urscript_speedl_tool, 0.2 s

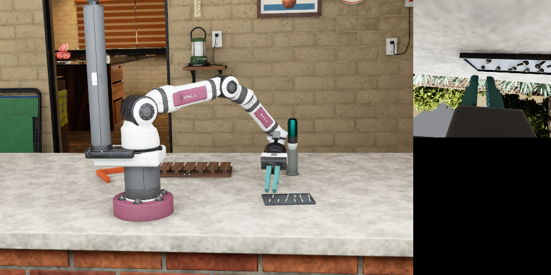R 183 451 1585, -19 50 -85, 98 0 -22, 11. Camera 487, 0 18 98, 100 2 0

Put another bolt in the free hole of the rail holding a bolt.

speedl(in_tool([0.000, 0.000, 0.000, 0.00, 0.00, 0.00]), a=5)
rq_move(221)
